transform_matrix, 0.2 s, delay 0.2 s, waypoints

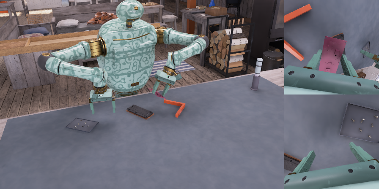R 431 -330 817, 1 1 -100, -43 -90 -1, 102. L 503 -24 868, -2 -49 -87, -12 -86 49, 55. Base. Camera 1531 -667 1503, -78 41 -47, 49 87 -5
right matrix: 0.902 -0.432 0.006 0.431 -0.432 -0.902 0.007 -0.330 0.002 -0.009 -1.000 0.817; gripper: 0.102
left matrix: 0.992 -0.124 -0.017 0.503 -0.116 -0.862 -0.494 -0.024 0.047 0.492 -0.869 0.868; gripper: 0.055
base: 0.000 0.000 0.000

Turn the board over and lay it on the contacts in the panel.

right matrix: 0.710 -0.704 0.003 0.410 -0.704 -0.710 0.000 -0.416 0.002 -0.003 -1.000 0.818; gripper: 0.110
left matrix: 0.976 0.219 -0.008 0.491 0.216 -0.967 -0.131 -0.097 -0.037 0.126 -0.991 0.827; gripper: 0.049
